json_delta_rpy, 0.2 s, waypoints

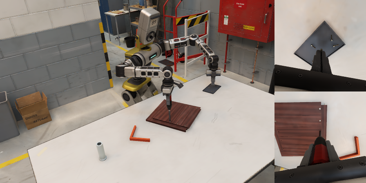R 458 -372 187, 0 0 -100, 27 -96 0, 32. L 538 225 47, 6 -11 -99, 90 43 1, 2. Base. Camera 1095 -1467 982, -55 68 -49, 81 58 -11

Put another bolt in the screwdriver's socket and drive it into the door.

{"right": {"position": {"x": 0.6, "y": 1.6, "z": 0.8}, "rotation": {"roll": -0.1, "pitch": 0.2, "yaw": 0.0}, "grip": 0.00}, "left": {"position": {"x": -3.5, "y": -18.0, "z": 10.6}, "rotation": {"roll": -4.2, "pitch": -4.3, "yaw": -15.0}, "grip": 0.00}}
